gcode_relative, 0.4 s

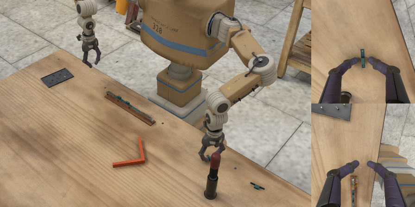R 332 -296 111, -1 -1 -100, -100 -1 1, 18, tips 0 -18 146, 0 17 147. L 373 461 16, 0 0 -100, -87 49 0, 22, tips 0 20 146, 0 -19 147. Base. Camera 1225 938 1178, -55 -50 -67, -66 75 -1

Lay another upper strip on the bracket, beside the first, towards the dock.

T1 G91 G1 X0.0 Y0.0 Z0.0 A0.0 B0.0 C0.0 S18.7
T2 G91 G1 X0.0 Y0.0 Z0.0 A0.0 B0.0 C0.0 S5.9
T2 M100 (thumb) 0.0 -6.7 -0.3
T2 M100 (index) 0.0 5.5 0.0
